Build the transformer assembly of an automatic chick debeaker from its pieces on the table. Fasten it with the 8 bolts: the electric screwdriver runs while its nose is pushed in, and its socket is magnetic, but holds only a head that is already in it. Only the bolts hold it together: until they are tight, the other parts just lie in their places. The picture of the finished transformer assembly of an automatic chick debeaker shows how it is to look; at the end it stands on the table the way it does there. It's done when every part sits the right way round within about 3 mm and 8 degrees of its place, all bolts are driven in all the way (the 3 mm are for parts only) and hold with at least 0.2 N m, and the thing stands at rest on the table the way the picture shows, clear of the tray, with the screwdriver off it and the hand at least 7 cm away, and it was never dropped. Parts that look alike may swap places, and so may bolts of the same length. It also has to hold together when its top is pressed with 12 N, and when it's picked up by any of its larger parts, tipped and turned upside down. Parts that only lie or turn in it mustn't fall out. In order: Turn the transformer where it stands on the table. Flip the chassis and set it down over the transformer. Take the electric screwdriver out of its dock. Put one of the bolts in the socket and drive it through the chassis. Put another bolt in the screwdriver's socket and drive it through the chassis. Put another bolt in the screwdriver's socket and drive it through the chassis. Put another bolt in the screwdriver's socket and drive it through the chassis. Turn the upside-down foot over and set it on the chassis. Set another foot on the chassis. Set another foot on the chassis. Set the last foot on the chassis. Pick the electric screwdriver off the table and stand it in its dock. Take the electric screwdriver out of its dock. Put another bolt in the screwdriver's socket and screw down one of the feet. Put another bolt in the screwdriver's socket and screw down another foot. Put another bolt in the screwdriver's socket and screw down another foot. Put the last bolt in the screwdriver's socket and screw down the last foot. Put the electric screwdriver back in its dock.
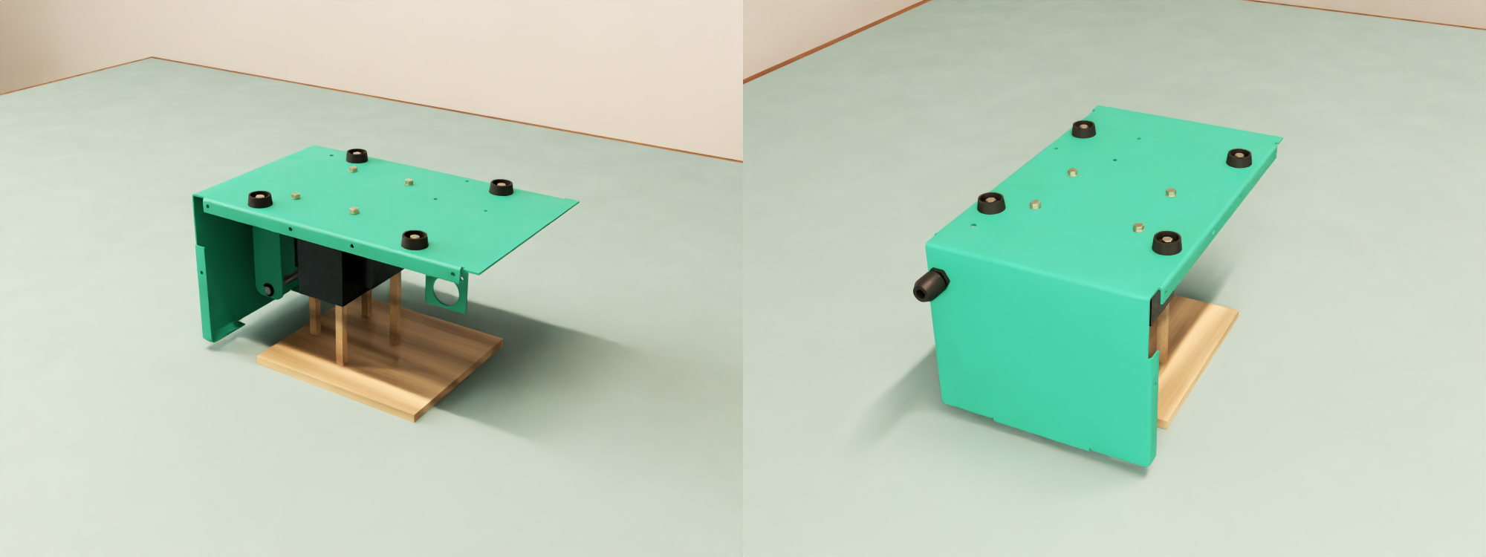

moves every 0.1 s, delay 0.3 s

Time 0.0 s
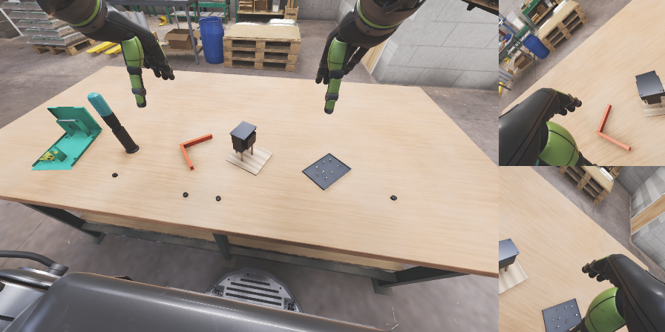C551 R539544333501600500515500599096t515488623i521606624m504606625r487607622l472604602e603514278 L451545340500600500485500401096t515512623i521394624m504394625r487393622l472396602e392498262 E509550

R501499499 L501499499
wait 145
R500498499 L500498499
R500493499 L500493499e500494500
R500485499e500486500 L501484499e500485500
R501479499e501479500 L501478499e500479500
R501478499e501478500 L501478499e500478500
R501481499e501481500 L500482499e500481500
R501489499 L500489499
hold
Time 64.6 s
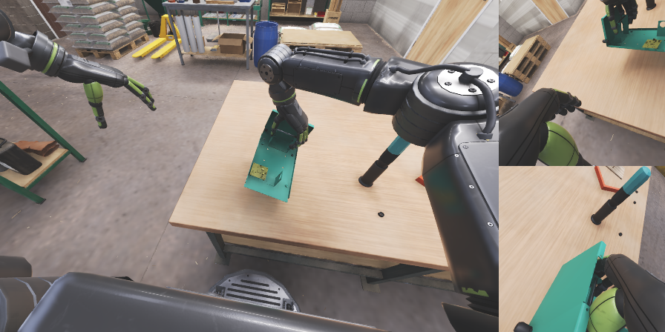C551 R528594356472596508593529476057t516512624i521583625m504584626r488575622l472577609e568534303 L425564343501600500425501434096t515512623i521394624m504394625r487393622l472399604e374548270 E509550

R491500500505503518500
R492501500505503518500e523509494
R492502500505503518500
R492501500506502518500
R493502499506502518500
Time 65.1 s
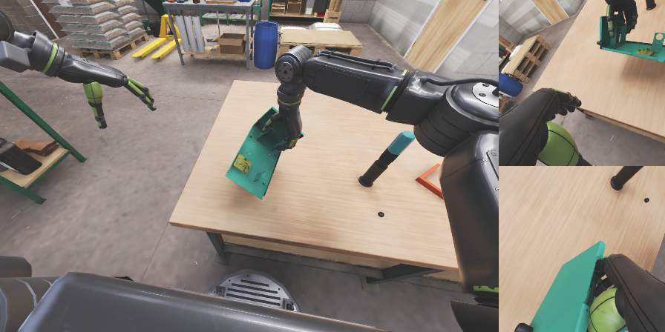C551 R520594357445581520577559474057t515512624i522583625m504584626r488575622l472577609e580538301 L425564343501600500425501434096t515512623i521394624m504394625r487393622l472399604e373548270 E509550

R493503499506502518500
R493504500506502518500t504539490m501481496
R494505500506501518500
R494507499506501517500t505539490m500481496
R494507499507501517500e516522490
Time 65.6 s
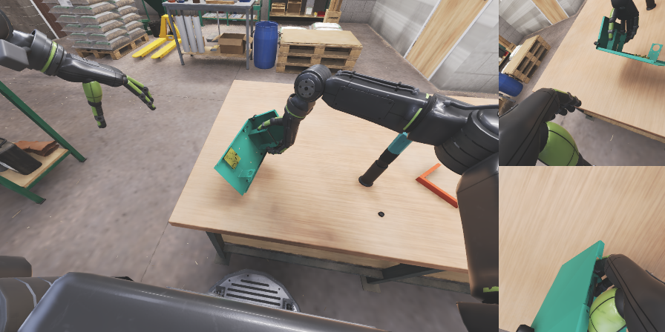C551 R514596358423556531552583480057t513512624i522583625m504585626r488575622l472577609e592546297 L425564343501600500425501434096t515512623i521394624m504394625r487393622l472399604e373548270 E509550

R493507499507501518500t506539490 Le500499500
R493508499506501518500
R493508500507501517500t507539490
R495514500506501515500
R495514499504500512500i498474495
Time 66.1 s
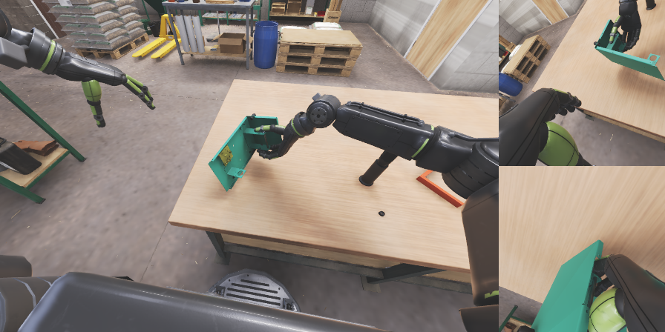C551 R510600359411525538523597491057t513512624i522583625m505585626r488575622l472577609e601558292 L425564343501600500425501434096t515512623i521394624m504394625r487393622l472399604e373549270 E509550

R497516499503500509500
R499515499502500506500
R500511499t507539489
R500505498
hold
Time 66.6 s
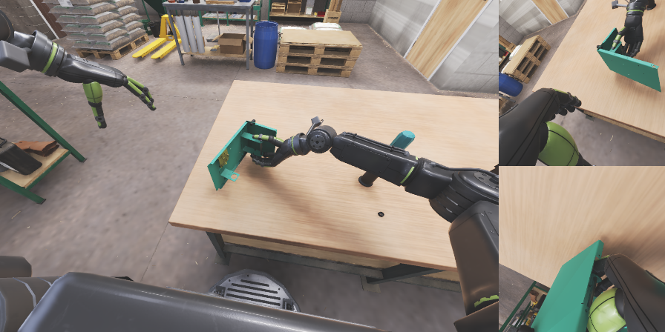C551 R507608360408502540502600500057t514512624i522584625m505585626r488575622l472577609e603572287 L425564343501600500425501434096t515512623i521394624m504394625r487393622l472399604e373548270 E509550

hold
R501497499499501502500
hold
hold
hold
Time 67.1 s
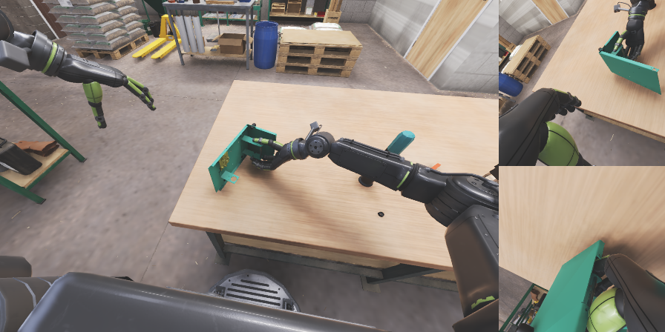C551 R507610360408501540501600500057t515512624i521584625m504585626r488575622l472577609e603575286 L425564343501600500425501434096t515512623i521394624m504394625r487393622l472399604e373548270 E509550

hold
Rt507538489
hold
Ri498473495
Rt505538490
hold
Rt504538490
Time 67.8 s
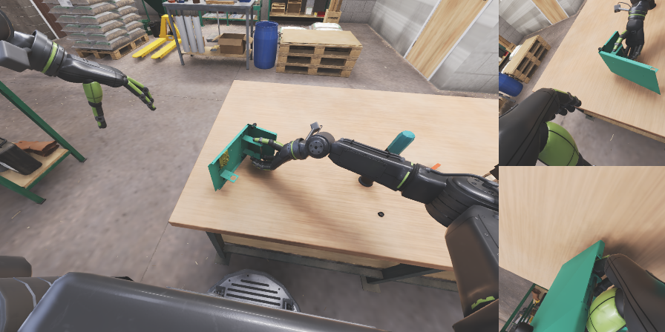C551 R507610360409501540500600499057t517513624i521584625m504585626r488575622l472577609e603575286 L425564343501600500425501434096t515512623i521394624m504394625r487393622l472399604e373548270 E509550

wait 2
Rt504538490
R500499499
R500500499
R501502499
R501504499499500501500
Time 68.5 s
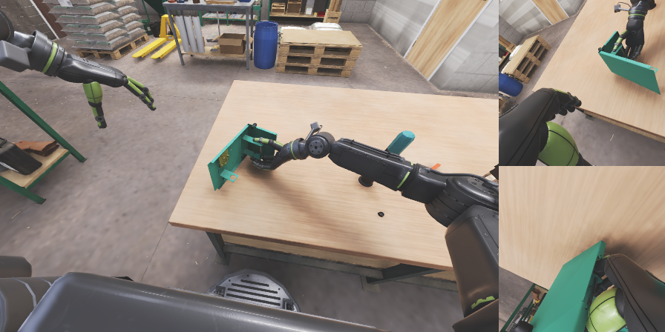C551 R507610360409501540500600499057t516513624i520584625m504585626r488575622l472577609e603575286 L425564343501600500425501434096t515512623i521394624m504394625r487393622l472399604e373548270 E509550

R501506499t504538490
R501505499499500502500
R501504499m501481495
R500502498499500501500
R500501498
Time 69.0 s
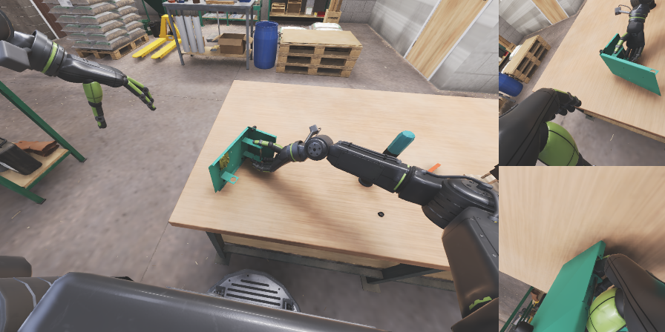C551 R507614360408501540500600499057t516513624i520584625m504585626r488575622l472577609e602577286 L425564343501600500425501434096t515512623i521394624m504394625r487393622l472399604e373548270 E509550

hold
hold
Rm500481496
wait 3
R501500498500500500500t504532493i500479497m500485497
Rt502512499i500492500m500494499
Rt500499500i500501500m500501500r500501500l500501500
Rt500497500i499503500m500503500r500503500l500503500
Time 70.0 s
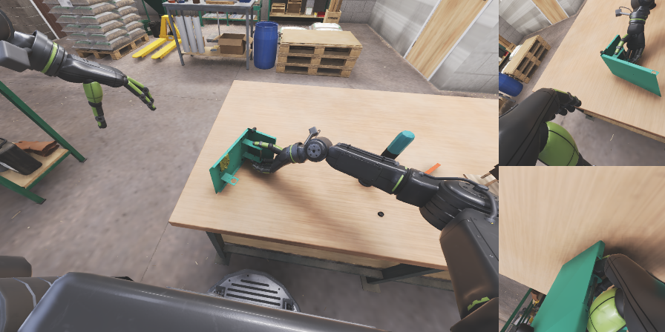C551 R507615360409500541500600498057t515512624i520584625m504584626r488575622l472577609e602578286 L425564344501600500425501434096t515512623i521394624m504394625r487393622l472399604e373548270 E509550

Rt500496500i499505500m500505500r500506500l500505500
Rt500484499i500516500m500516500r500517500l500514499
Rt500484499i500513500m500512500r500518500l500514498
Rt500491499i501504499m500505499r500514500
Rt500500501l500506498
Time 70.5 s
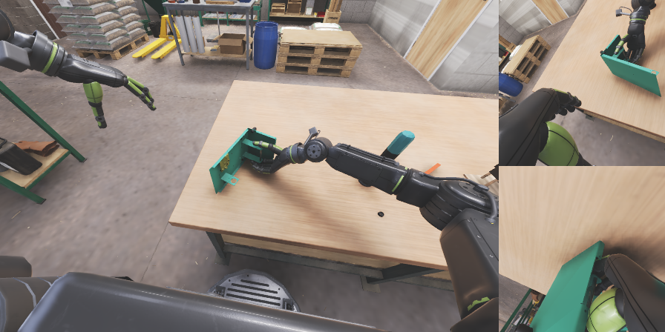C551 R507615360409501541500600498064t515508624i520587625m504587626r488578622l472580609e602578286 L425564344501600500425501434096t515512623i521394624m504394625r487393622l472399604e373548270 E509550

Rt500503501m500499499
hold
hold
Rl500502499
hold
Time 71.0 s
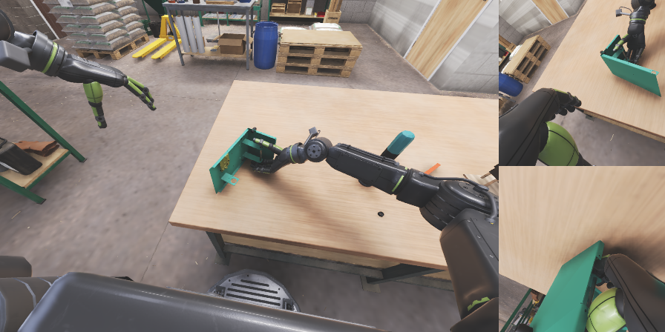C551 R507615360409501541500600498085t515496625i521596625m504596625r488597622l472595607e602578286 L425564344501600500425501434096t515512623i521394624m504394625r487393622l472399604e373548270 E509550

Rt500501499
Rm500502500
hold
Rt500499500
L502499500t500486502i500515502m500509500r500510500l500509504
R503499497 L504498502498499498500t500483502i500517502m500512500r500512500l500511505
R506499494 L507498506496499496500i500514501m500511500r500510499l500512504
R509499491m500502500 L512498510494498494500t500490500i500510500m500512500r500510499l500513501
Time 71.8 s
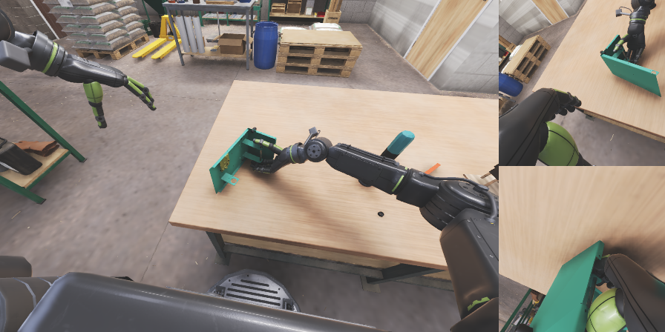C551 R507615360409501541500600498083t515497624i521596625m504596625r488597622l473595607e602578286 L425564344501600500425501434096t515512623i521394624m504394625r487393622l472400604e373548270 E509550

R511499489 L515498515492497492500t500491500i500510500m500512500r500511500l500511500
R513497486 L519497518490496490500t500490500i500510500m500512500r500513500l500510499
R514496484501499499500t500511501i500488501m500491500r500492500l500491502 L521497520488496489500t500490500i500511500m500512500r500512500l500511500
R514494482t500513500i500486500m500488500r500489500l500488502 L521498522488496488500t500491500i500512500m500512500r500512500l500511500
R512491482501497497500t500512500i500487500m500488500r500489500l500487501 L521498522488495488500t500491500i500513500m500512500r500512500l500505500
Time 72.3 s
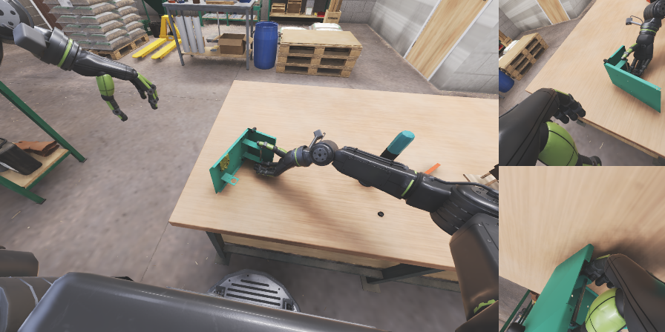C551 R511615356409501541500600498084t515497624i521596625m504597626r488597622l473595607e606578283 L430564349512599489427501431059t515490625i521418626m504415626r487413622l473421609e376548277 E509550

R511489484501495494500t500510500i500489500m500488500r500489500l499491499 L521499521489495488500t500489500i500507500m500512500r500512500l500504500
R510486488502493492500t500510500i500488500m500488500r500489500l499490500 L521500521489496487500t500490500i500506500m500506500r500505500
R509485492502491489500t500510500i500488500m500488500r500488499l499488500 L522501521489496487500t500494499m500505499r500505500
R508484496503489487500t500510500i500488500m500487500r500488499l500489500 L522501521490495487500t501497499i500503499r500503500
R507483497503488486500t500510500i500495500m500489500r500489500l500495500e498477509 L522502521490495487500t500499500i500500499
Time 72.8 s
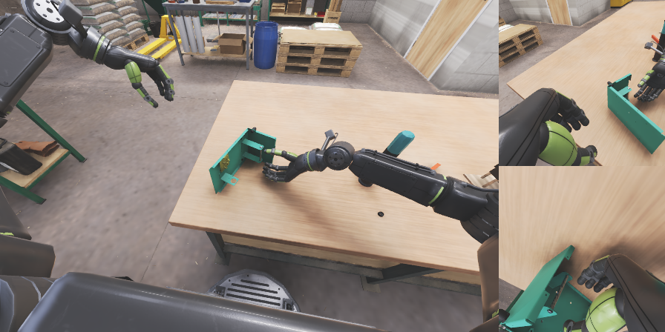C551 R517612347407507536507600500052t515513625i521578625m504581626r488582622l473579609e613574277 L442563361536588469434501425027t515475625i521434626m504433626r487432622l473433609e385548291 E509550

R507483497503489486500t500509500i500496500m500494500r500495500l500498500 L521503521490495487500t500499500
R507483498503489486500t500504500i500498500m500497500r500496500l500499500 L521503521490496486500
R505483500503488485500 L521503520490496486500
R502483504502488485500t501508498i500495499m500497499 L522503520490495486500
R500483508502489486500t500502500i500499500m500499500 L522504520490495486500e525508516
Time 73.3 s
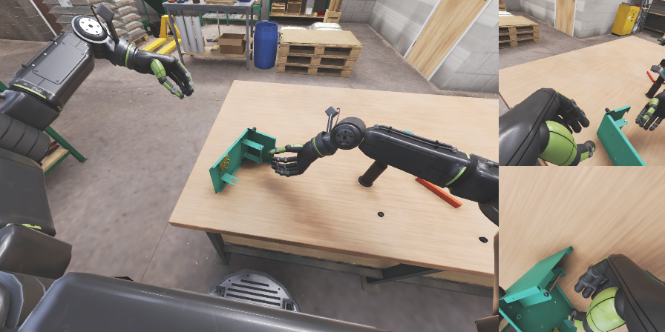C551 R522604344406529517531595509022t515527625i521565625m504565626r488566622l472567609e614563280 L455564373559569457440501420019t515471624i521436625m504436625r487435621l473434609e396551303 E509550

R498484512503489486500i500501500 L522505520491496486500
R497484514503489486500m500501500 L521505519492496487500
R497483515503489486500 L519504515493496488500
R497484515503489485500e472478517 L515504512494496490500e525512509
R496485514503489485500 L510502508495497493500
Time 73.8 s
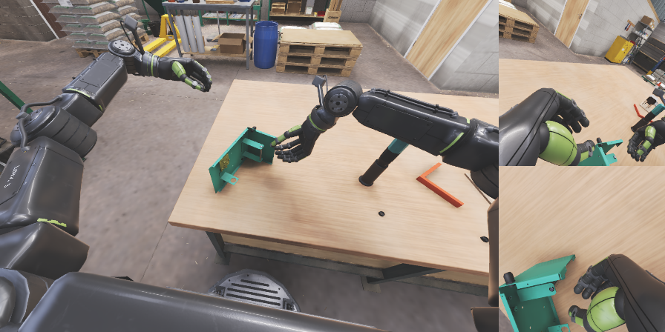C551 R522596348415553500552582523018t515530624i521563625m504563626r488565621l472567609e606552288 L467565384577542452447501415019t515470624i521436625m504436625r487435621l473434609e410556312 E509550

R496485514503489486500 L506501503497499496500
R496486514503489486500 L503499500
R496485514504489486500
R495485513504488485500
R495488512503489485500
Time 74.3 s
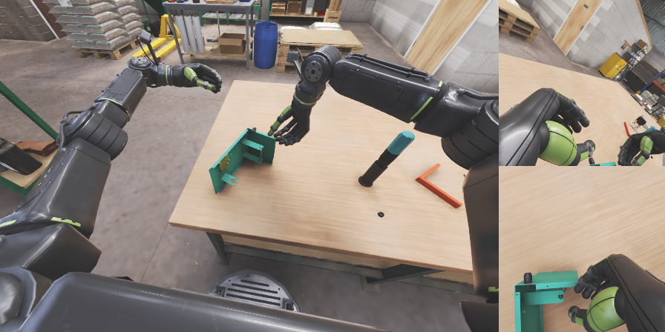C551 R521589356434574487565565539019t515530625i521564625m504564625r488565621l472567609e591542296 L473567390584526452451500413019t515470624i521436625m504436625r487435621l473434609e421561317 E509550

R493491510503489486500 L501499498
R492495509503489486500
R491499507503489486500
R489501505503489486500
R488502504504489486500
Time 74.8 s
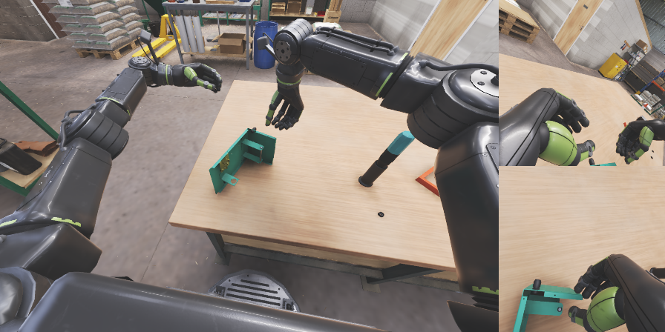C551 R519584363461590480570543557019t515530625i521564625m504564625r488565621l472567609e574535301 L473567390584526452451500413019t515470624i521436625m504436625r487435621l473434609e422561317 E509550

R487502504504489486500e470506503
R488503504503489485500e471512503
R488504504503489485500
R488503504503489486500e473510500
R489504503503489487500
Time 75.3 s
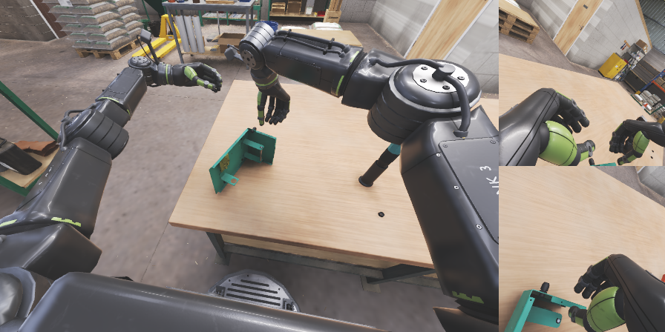C551 R513585367491598480565521573019t515530625i521564625m504564625r488565621l472567609e558534303 L473567390584526452451500413019t515470624i521436625m504436625r487435621l473434609e422560317 E509550

R491505502503491489500
R494506502502493492500e484511499
R497505501501496495500
R499503499501498497500
R500500499
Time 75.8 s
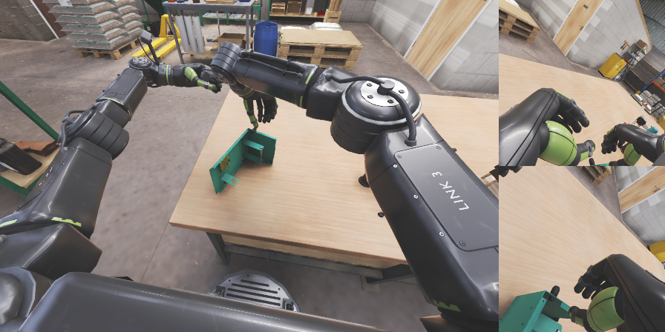C551 R508589369519597485552503585019t515530625i521564625m504564625r488565621l472567609e545538303 L473567390584526452451500413019t515470624i521436625m504436625r487435621l473434609e422561317 E509550

hold
hold
hold
hold
hold
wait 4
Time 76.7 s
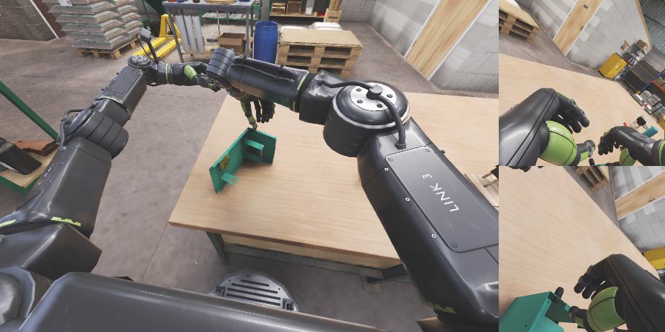C551 R507589370523596487550500587019t515530625i521564625m504564625r488565621l472567609e543540303 L473566390584526452451500413019t515470624i521436625m504436625r487435621l473434609e422560317 E509550

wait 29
R501501498
R501504497
R502507496
R503510496
R503513495
R504515495e506515503
R505515496
R505514497e505515501
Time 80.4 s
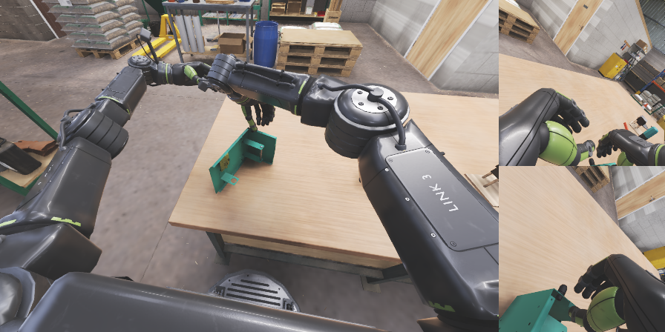C551 R508593369523596487550500587019t515530625i521564625m504564625r488565621l472567609e544542304 L473566390584526452451500413019t515470624i521436625m504436625r487435621l473434609e422560317 E509550

R504512497
R504509497
R504507498
R503507499
R503504500
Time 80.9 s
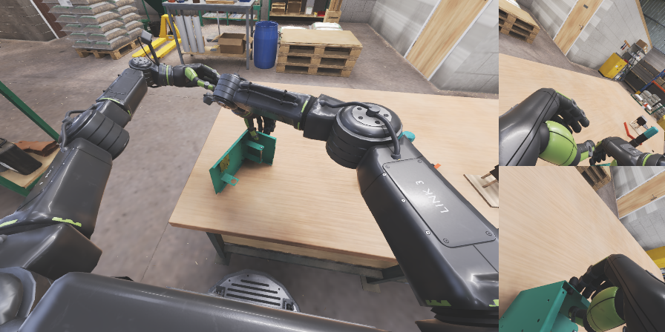C551 R510602368523596487550500587019t515530625i521564625m504564625r488565621l472567609e548550305 L473568390584526452451500413019t515470624i521436625m504436625r487435621l473434609e422561317 E509550

R502502499
hold
hold
R501499499
hold
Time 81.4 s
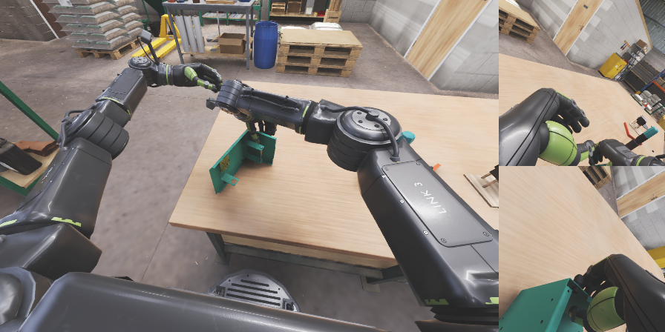C551 R511605368523596487550500587019t515530625i521564625m504564625r488565621l472567609e549552305 L473567390584526452451500413019t515470624i521436625m504436625r487435621l473434609e422561317 E509550

hold
R501499498t500506500i500496500m500495500r500496500l500495500
Ri500495500
Rt500506500i500495500m500495500r500495500l500495500
Rt500505500i500495500m500495500r500495500l500495500
Rt500505500i500495500m500495500r500495500l500495500
Rt500505500i500495500m500495500r500495500l500495500
Rt500501500i500494500m500495500r500495500l500495500
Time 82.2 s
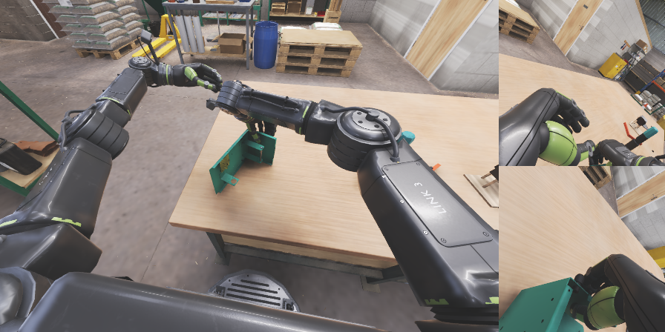C551 R511605368523596487550500587008t515536625i521559625m504559625r488560621l472562609e549552305 L473567390584526452451500413019t515470624i521436625m504436625r487435621l473434609e422561317 E509550

Rt500505498i500498499m500499499r500494500l500495500
Rt502518493i499493497m500497498l500496500
Rt504532485i499487493m501494496
Rt506540477i498482491m501491495r501494497
Rt505538478r501493497l501497499
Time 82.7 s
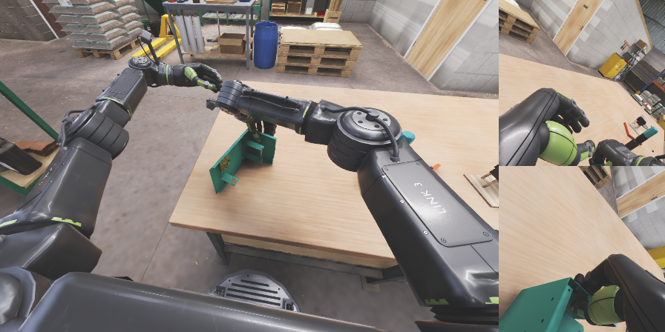C551 R511605368523596487550500587000t515539625i521553626m504553626r488553622l472554609e549552305 L473567390584526452451500413019t515470624i521436625m504436625r487435621l473434609e422561317 E509550

R501498500501500500500t505538478m500491495
R502498499501500501500r501493497
R504497498502500502500
R507496496503500505500
R510495494505501508500
R514494493506501510500m501492496
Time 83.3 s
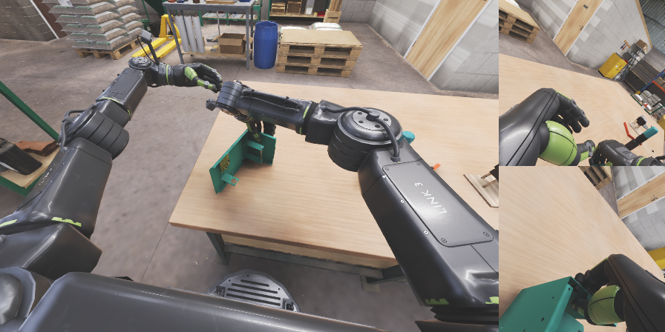C551 R511605367523597487549500587000t515542624i523551625m504552624r487552622l472551609e550552305 L473567390584526452451500413019t515470624i521436625m504436625r487435621l473434609e422561317 E509550

R516493492507501512500i496481490
R517494491508501513500
R516493491508500513500
R516493490507500514500i497478488
R517494490507500514500e540506488
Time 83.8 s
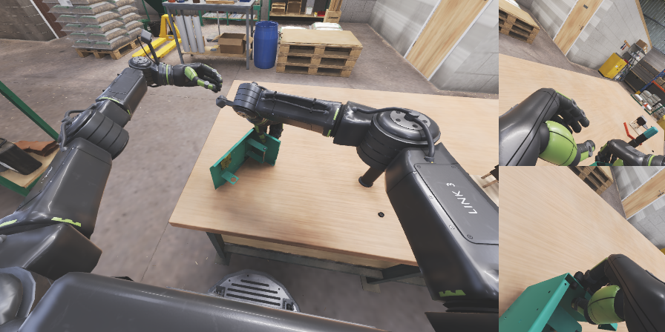C551 R516604365508600496549499587000t516542624i523553625m504551624r488549621l473549609e566552305 L473567390584526452451500413019t515470624i521436625m504436625r487435621l473434609e422561317 E509550

R517496490507500514500
R516497490507500514500i499478489
R516498490507500515500t503536479
R516500490507500515500
R517502490506500514500e532512477
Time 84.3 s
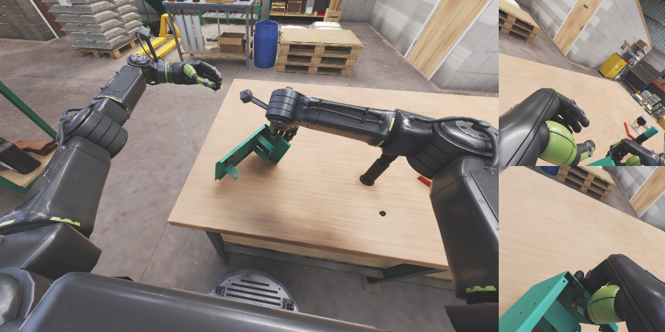C551 R523600361485598511550498587000t516543624i520554625m504551624r488548620l473549609e587553299 L473565390584526452451500413019t515470624i521436625m504436625r487435621l473434609e422560317 E509551

R516504490506499514500
R516505490507499514500
R516507490507500514500
R515509491506500514500
R515510492506500514500i499479489
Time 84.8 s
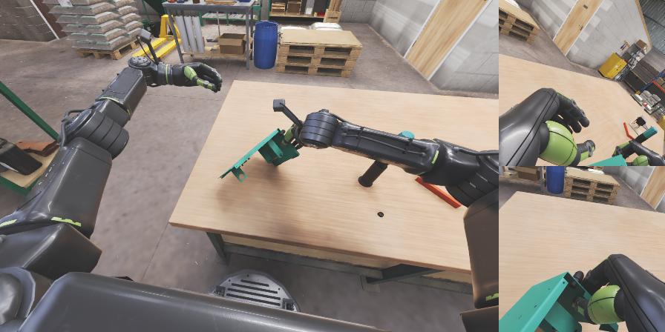C551 R530603357461589524550498587000t516543624i520553625m504551624r487549621l473549609e605562288 L473567390584526452451501413019t515470624i521436625m504436625r487435621l473434609e422561317 E509550

R514512492506500514500
R513514492506500514500m500493497e516516473
R511515492506500513500t503536479
R510516493506500513500i498480490r501494497
R508517494506500514500
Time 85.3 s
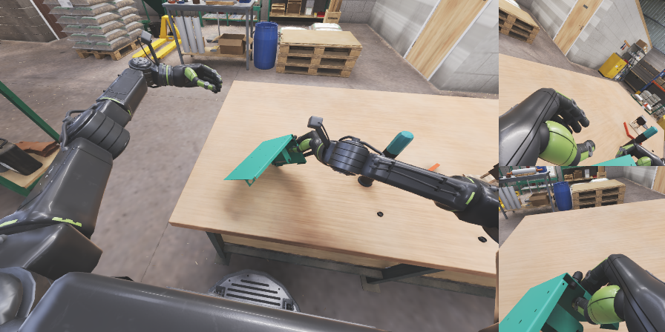C551 R538605353441573535550498587000t516543624i521553625m504552624r487550621l473549609e618571273 L473567390584526452451500413019t515470624i521436625m504436625r487435621l473434609e422561318 E509550

R508518495506501514500
R506519495506500514500 L500501499
R504520496506500514500i498481490 L502502498
R503519496506500512500t503536479l501498499 L507504496
R503515497505501511500i498482491r502491496l502497499e487535476 L514508492
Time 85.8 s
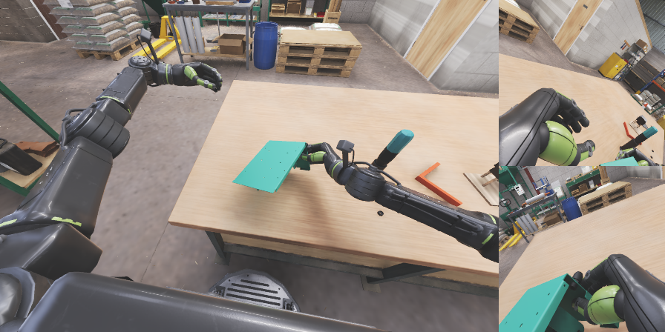C550 R544609350426551544550498587000t516542624i522552625m504552624r487550621l473550609e624579258 L473566390584526452451500413019t515470624i521436625m504436625r487435621l473434609e422560318 E509550

R502511497503501509500l503496498 L522512485
R501508498502501506500 L529516480
R500505499i498483491r503490495e491515493 L534519477
R499502500499501502500i498484492r503489495 L536520477
R498501501l503496498 L537520477
